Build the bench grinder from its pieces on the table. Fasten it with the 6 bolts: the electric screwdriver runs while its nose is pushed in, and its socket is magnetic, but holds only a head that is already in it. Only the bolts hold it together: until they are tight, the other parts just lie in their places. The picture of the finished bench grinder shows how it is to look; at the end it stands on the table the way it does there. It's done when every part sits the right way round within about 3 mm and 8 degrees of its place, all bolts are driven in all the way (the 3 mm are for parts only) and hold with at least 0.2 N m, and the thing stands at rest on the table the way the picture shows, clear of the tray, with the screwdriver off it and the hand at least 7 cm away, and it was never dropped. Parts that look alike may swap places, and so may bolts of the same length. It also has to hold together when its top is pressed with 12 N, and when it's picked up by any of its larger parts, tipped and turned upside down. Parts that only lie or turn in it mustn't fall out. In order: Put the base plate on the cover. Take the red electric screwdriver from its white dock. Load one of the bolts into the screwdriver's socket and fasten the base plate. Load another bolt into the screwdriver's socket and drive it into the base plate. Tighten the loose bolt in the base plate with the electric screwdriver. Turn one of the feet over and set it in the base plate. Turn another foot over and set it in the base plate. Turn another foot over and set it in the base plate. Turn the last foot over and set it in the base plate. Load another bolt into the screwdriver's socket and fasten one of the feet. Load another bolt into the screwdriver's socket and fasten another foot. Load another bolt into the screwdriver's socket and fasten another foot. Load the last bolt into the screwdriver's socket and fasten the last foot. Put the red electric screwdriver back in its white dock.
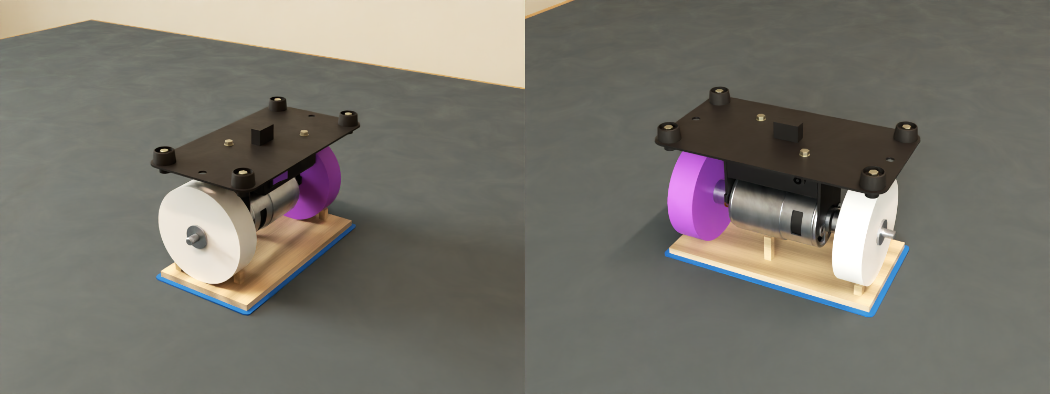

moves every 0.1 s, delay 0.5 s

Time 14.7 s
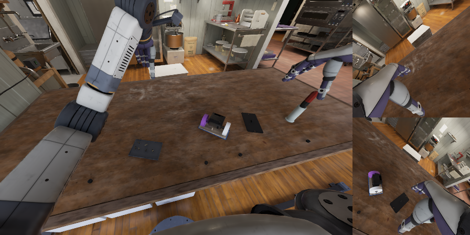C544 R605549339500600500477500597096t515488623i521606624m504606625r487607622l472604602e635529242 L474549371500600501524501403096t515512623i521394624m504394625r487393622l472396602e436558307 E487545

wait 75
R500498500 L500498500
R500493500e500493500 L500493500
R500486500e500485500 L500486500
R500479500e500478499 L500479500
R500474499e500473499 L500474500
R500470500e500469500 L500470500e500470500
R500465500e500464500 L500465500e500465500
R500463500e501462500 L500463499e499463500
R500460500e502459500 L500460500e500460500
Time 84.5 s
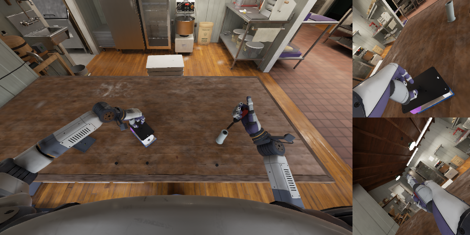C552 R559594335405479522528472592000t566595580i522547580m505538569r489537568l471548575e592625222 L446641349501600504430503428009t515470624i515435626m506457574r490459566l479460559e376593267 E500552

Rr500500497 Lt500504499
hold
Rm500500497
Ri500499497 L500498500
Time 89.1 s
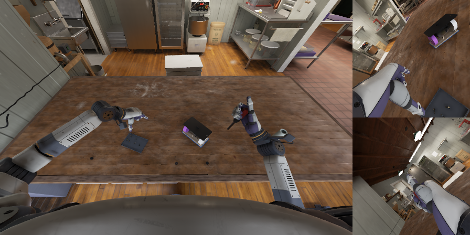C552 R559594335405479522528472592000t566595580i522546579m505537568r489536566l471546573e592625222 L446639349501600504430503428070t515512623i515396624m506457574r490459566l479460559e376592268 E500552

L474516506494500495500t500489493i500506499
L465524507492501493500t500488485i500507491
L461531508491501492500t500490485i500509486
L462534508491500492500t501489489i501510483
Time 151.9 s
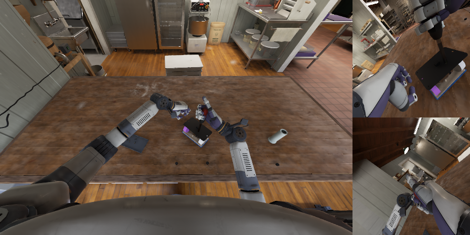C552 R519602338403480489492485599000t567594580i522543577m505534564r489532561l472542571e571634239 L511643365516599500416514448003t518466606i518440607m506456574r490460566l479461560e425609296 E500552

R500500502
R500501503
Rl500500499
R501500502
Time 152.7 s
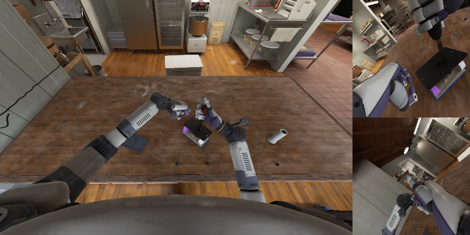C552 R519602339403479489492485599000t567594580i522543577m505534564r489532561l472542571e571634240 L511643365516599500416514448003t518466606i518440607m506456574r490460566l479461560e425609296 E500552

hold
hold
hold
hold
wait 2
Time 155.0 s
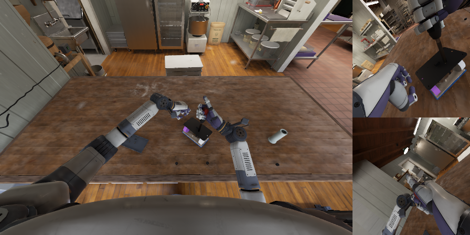C552 R520601339403479489493485599000t567594580i522543577m505534564r489532561l472542571e571634240 L511643365516599500416514448003t518466606i518440607m506456574r490460566l479461560e425609296 E500552

hold
hold
hold
hold
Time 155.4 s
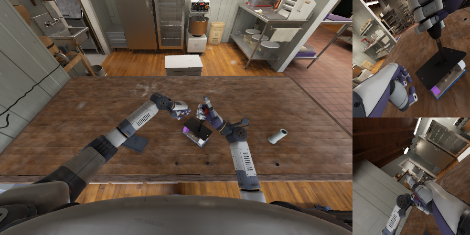C552 R520601339403479489492485599000t567594580i522543577m505534564r489532561l472542571e572634240 L511643365516599500416514448003t518466606i518440607m506456574r490460566l479461560e425609296 E500552

Re495501499
hold
hold
R500501500
R499501500
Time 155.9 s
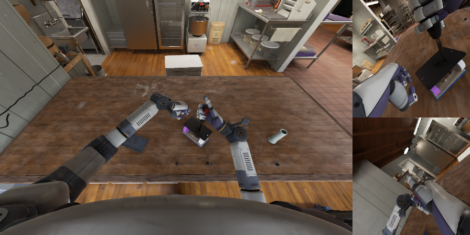C552 R520601339403479489492485599000t567594580i522543577m505534564r489532561l472542571e571634240 L511643365516599500416514448003t518466606i518440607m506456574r490460566l479461560e425609296 E500552

R498501500
R497501500
hold
R498500500
R498500499
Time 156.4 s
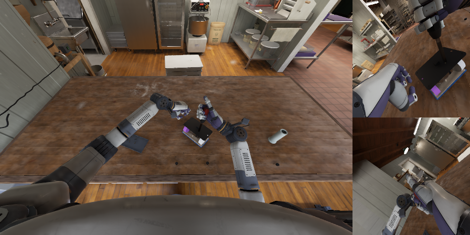C552 R520601339403479489492485599000t567594580i522543577m505534563r489532561l472542571e570634240 L511643365516599500416514448003t518466606i518440607m506456574r490460566l479461560e425609296 E500552

hold
hold
R499501500
hold
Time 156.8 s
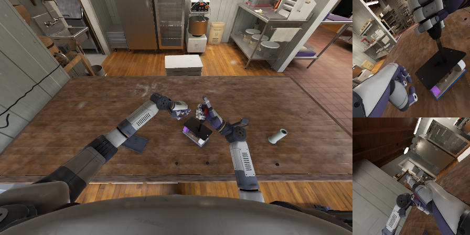C552 R519601339403480489492485599000t567594580i522543577m505534563r489532560l472542571e570634240 L511643365516599500416514448003t518466606i518440607m506456574r490460566l479461560e425609296 E500552

hold
hold
hold
hold
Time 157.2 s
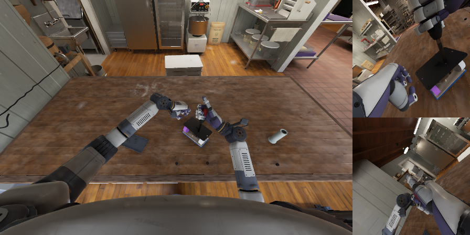C552 R519601338403480489492485599000t567594580i522543577m505534563r489532560l472542571e570634240 L511643365516599500416514448003t518466606i518440607m506456574r490460566l479461560e425609296 E500552

hold
R500500500
hold
hold
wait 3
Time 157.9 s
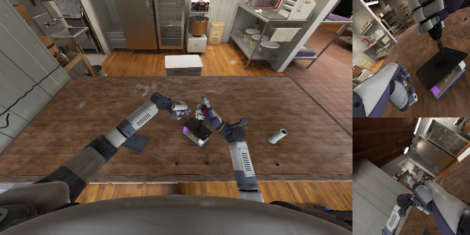C552 R519601338403480489492485599000t567594580i522543577m505534563r489532560l472542571e570634240 L511643365516599500416514448003t518466606i518440607m506456574r490460566l479461560e425609296 E500552

R500501501
R501501501
R502501502
R503500502
R503501503
R503501502
R502501502
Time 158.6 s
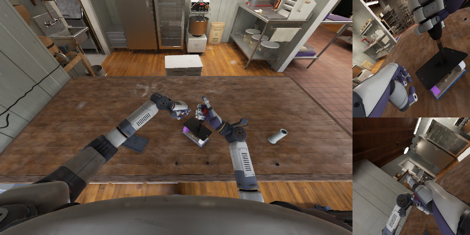C552 R519601339403480489492485599000t567594580i522543577m505534563r489532560l472542571e570634240 L511643365516599500416514448003t518466606i518440607m506456574r490460566l479461560e425609296 E500552

Ri500499497
hold
R501500501
hold
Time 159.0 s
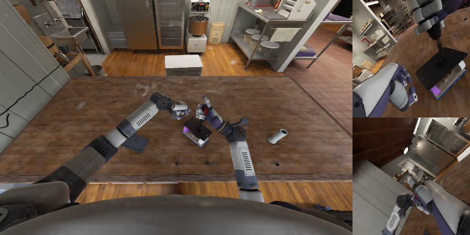C552 R520601339403479489492485599000t567594580i522543577m505534563r489532560l472542571e570634240 L511643365516599500416514448003t518466606i518440607m506456574r490460566l479461560e425609296 E500552

R501501501
hold
hold
hold
hold
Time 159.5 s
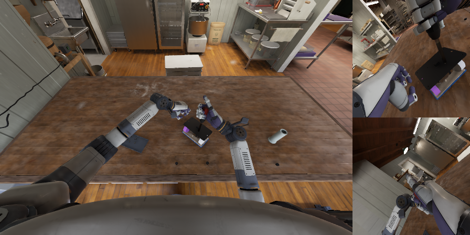C552 R520601339403479490492486599000t567594580i522542577m505534563r489532560l472542571e570634241 L511643365516599500416514448003t518466606i518440607m506456574r490460566l479461560e425609296 E500552

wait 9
R501500501
hold
hold
R501501501
hold
hold
hold
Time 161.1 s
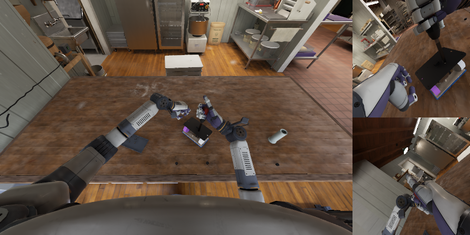C552 R520601340403479490493486599000t567594580i522542577m505534563r489532560l472542571e570634241 L511643365516599500416514448003t518466606i518440607m506456574r490460566l479461560e425609296 E500552

hold
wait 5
R500500500
hold
Re506499499
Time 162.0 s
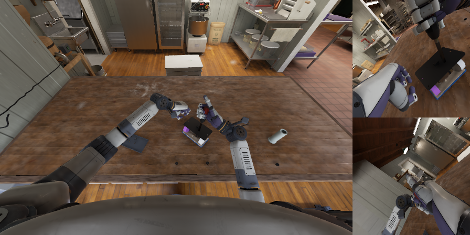C552 R520601340403479490493486599000t567594580i522542577m505534563r489532560l472542571e570634241 L511643365516599500416514448003t518466606i518440607m506456574r490460566l479461560e425609296 E500552

R500499499e510498499
hold
R500499498e506499499
Ri500500497
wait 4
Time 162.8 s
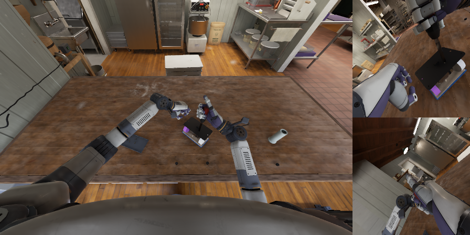C552 R520601339403479490493485599000t567594580i522542577m505534563r489532560l472542571e573633240 L511643365516599500416514448003t518466606i518440607m506456574r490460566l479461560e425609296 E500552

hold
R500499500
R500497500
R500495499
R500494499
R500494499
R499494500
R499495500
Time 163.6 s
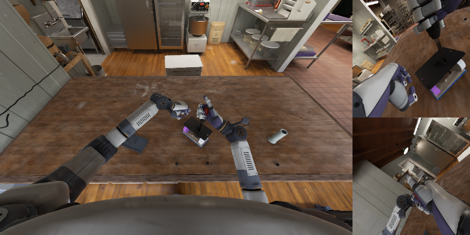C552 R520601339403479489492485599000t567594580i521542577m505534563r489532560l472542571e573633240 L511643365516599500416514448003t518466606i518440607m506456574r490460566l479461560e425609296 E500552

R500495500
R500496500
hold
R500499500
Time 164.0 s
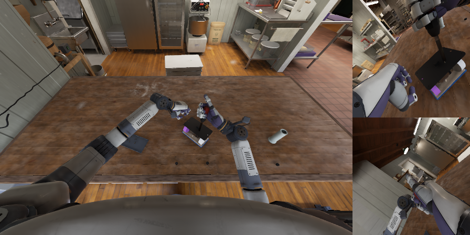C552 R520599339403479489493485599000t567594580i521542577m505534563r489532560l472542571e574633240 L511643365516599500416514448003t518466606i518440607m506456574r490460566l479461560e425609296 E500552

hold
hold
hold
hold
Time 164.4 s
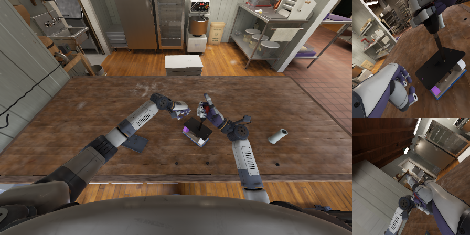C552 R520597339403479489492485599000t567594580i521542577m505534563r489532560l472542571e575633241 L511643365516599500416514448003t518466606i518440607m506456574r490460566l479461560e425609296 E500552

hold
hold
hold
hold
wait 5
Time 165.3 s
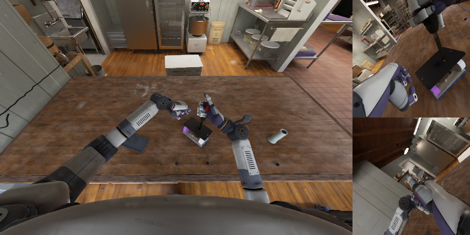C552 R520597339403479489493485599000t567594580i521542577m505534563r489532560l472542571e575633241 L511643365516599500416514448003t518466606i518440607m506456574r490460566l479461560e425609296 E500552

hold
hold
hold
hold
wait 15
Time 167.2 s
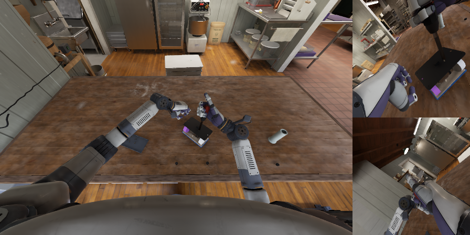C552 R520597339403479489493485599000t567594580i521542577m505534563r489532560l472542571e575633241 L511643365516599500416514448003t518466606i518440607m506456574r490460566l479461560e425609296 E500552

hold
hold
hold
hold
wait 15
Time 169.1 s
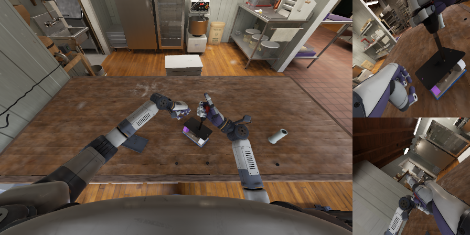C552 R520597339403479489493485599000t567594580i521542577m505534563r489532560l472542571e575633241 L511643365516599500416514448003t518466606i518440607m506456574r490460566l479461560e425609296 E500552

hold
hold
hold
hold
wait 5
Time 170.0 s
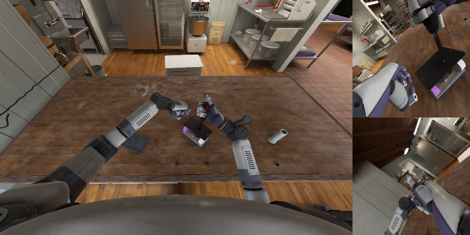C552 R520597339403479489493485599000t567594580i521542577m505534563r489532560l472542571e575633241 L511643365516599500416514448003t518466606i518440607m506456574r490460566l479461560e425609296 E500552

hold
hold
hold
hold
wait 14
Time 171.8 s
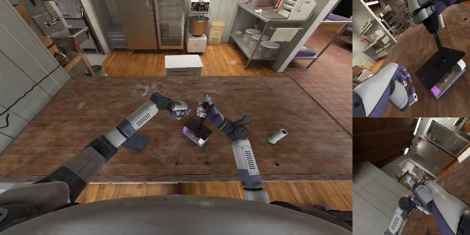C552 R520597339403479489493485599000t567594580i521542577m505534563r489532560l472542571e575633241 L511643365516599500416514448003t518466606i518440607m506456574r490460566l479461560e425609296 E500552

hold
hold
hold
hold
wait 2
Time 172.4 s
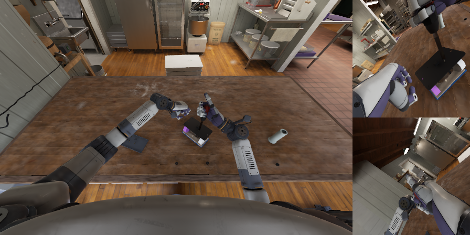C552 R520597339403479489493485599000t567594580i521542577m505534563r489532560l472542571e575633241 L511643365516599500416514448003t518466606i518440607m506456574r490460566l479461560e425609296 E500552

hold
hold
hold
hold
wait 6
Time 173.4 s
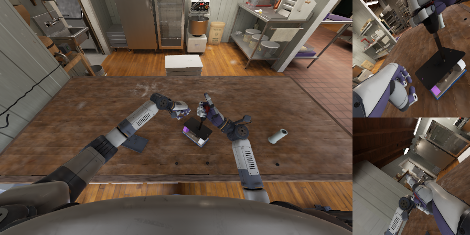C552 R520597339403479489493485599000t567594580i521542577m505534563r489532560l472542571e575633241 L511643365516599500416514448003t518466606i518440607m506456574r490460566l479461560e425609296 E500552

hold
hold
hold
hold
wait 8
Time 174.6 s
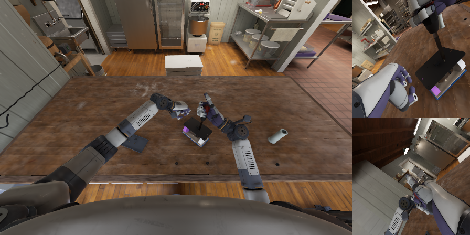C552 R520597339403479489493485599000t567594580i521542577m505534563r489532560l472542571e575633241 L511643365516599500416514448003t518466606i518440607m506456574r490460566l479461560e425609296 E500552

hold
hold
hold
hold
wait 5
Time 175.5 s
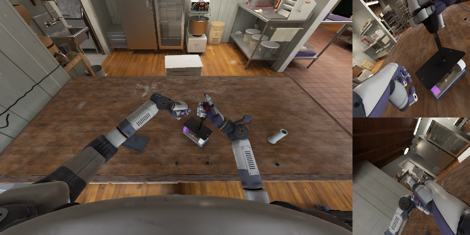C552 R520597339403479489493485599000t567594580i521542577m505534563r489532560l472542571e575633241 L511643365516599500416514448003t518466606i518440607m506456574r490460566l479461560e425609296 E500552

hold
hold
hold
hold
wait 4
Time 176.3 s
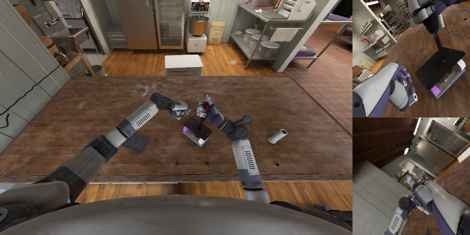C552 R520597339403479489493485599000t567594580i521542577m505534563r489532560l472542571e575633241 L511643365516599500416514448003t518466606i518440607m506456574r490460566l479461560e425609296 E500552

hold
hold
hold
hold
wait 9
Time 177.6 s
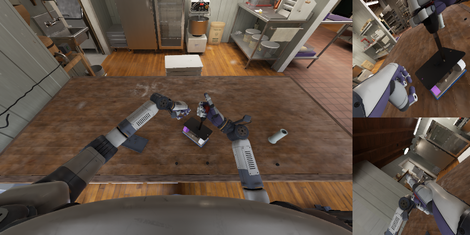C552 R520597339403479489493485599000t567594580i521542577m505534563r489532560l472542571e575633241 L511643365516599500416514448003t518466606i518440607m506456574r490460566l479461560e425609296 E500552

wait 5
L500499499500499500500
R500500499501500500500 L498498496500496500500
R500501498 L496496491500492500500
R500502497502500500500 L493495483500484500500
R500502497502500499500 L491495476500477500500
L491496471500472500500
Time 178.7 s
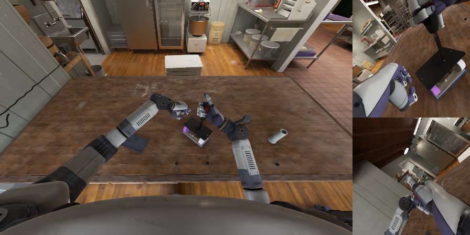C552 R520597339403479489493485599000t567594580i521542577m505534563r489532560l472542571e575633241 L511643365516599500416514448003t518466606i518440607m506456574r490460566l479461560e425609296 E500552

L490498469500470500500
L489500468500469500500
L489502469500469501500
L490502471500471501500
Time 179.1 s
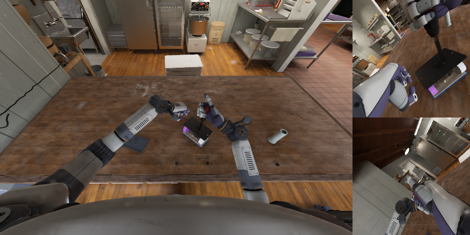C552 R521598338403479489493483598000t567594580i521542577m505534563r489532560l472542571e574633240 L508642359516599503427514433003t518466606i518440607m506456574r490460566l479461560e421613290 E500552

L491502474500473501500
R500500500 L494502480500480500500
L497502486500486501500
L499502493499493501500
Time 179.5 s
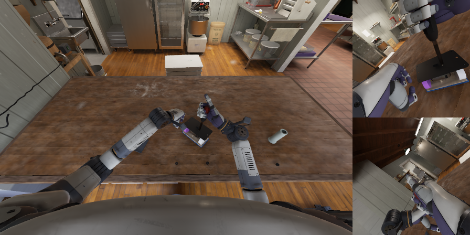C552 R521598338403479489493483598000t567594580i521542577m505534563r489532560l472542571e574633240 L505641349514599509454515412003t518466606i518440607m506456574r490460566l479461560e421620280 E500552

hold
hold
L500500500
hold
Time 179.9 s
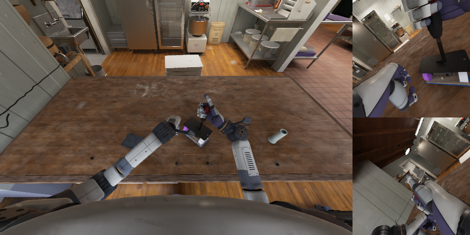C552 R521598338403479489493483598000t567594580i521542577m505534563r489532560l472542571e574633240 L501641340511598514486515402003t518466606i518440607m506456574r490460566l479461560e427628267 E500552

hold
hold
hold
hold
hold
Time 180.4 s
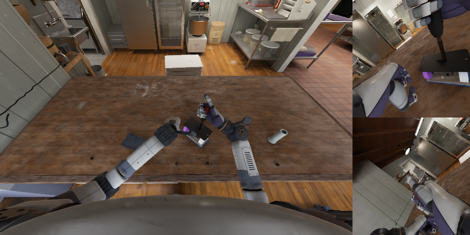C552 R521598338403479489493483598000t567594580i521542577m505534563r489532560l472542571e574633240 L501642339510599513488514402003t518466606i518440607m506456574r490460566l479461560e429629266 E500552

hold
hold
hold
hold
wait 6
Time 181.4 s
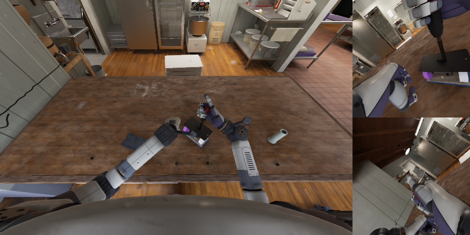C552 R521598338403479489493483598000t567594580i521542577m505534563r489532560l472542571e574633240 L501642339510599513488514402003t518466606i518440607m506456574r490460566l479461560e429629266 E500552

hold
hold
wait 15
R500501499
R499503499
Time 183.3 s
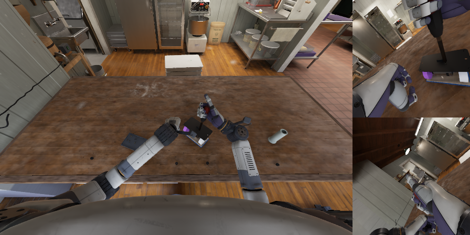C552 R521598338403479489493483598000t567594580i521542577m505534563r489532560l472542571e574633240 L501642339510599513488514402003t518466606i518440607m506456574r490460566l479461560e429629266 E500552

R499504499
R499503500
R500502500
R500502500
R500502500
R499502500
R498501500e503499500
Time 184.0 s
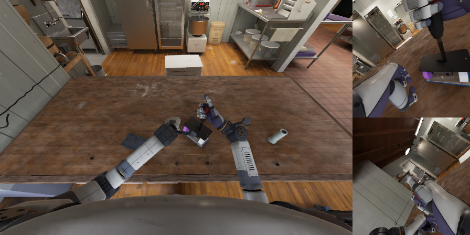C552 R520600338403479489493483598000t567594580i521542577m505534563r489532560l472542571e573633240 L501642339510599513488514402003t518466606i518440607m506456574r490460566l479461560e429629266 E500552

Rr499501497e506499500
R498500500
R499501500
Rr500501497
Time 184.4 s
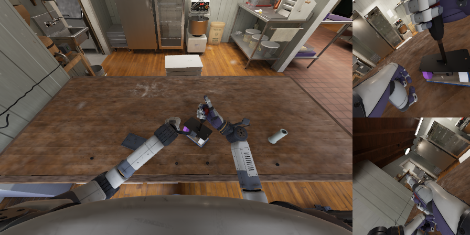C552 R520600338403479489493483598000t567594580i521542577m505534563r489532560l472542571e573633240 L501642339510599513488514402003t518466606i518440607m506456574r490460566l479461560e429629266 E500552

Rl500500499
hold
hold
hold
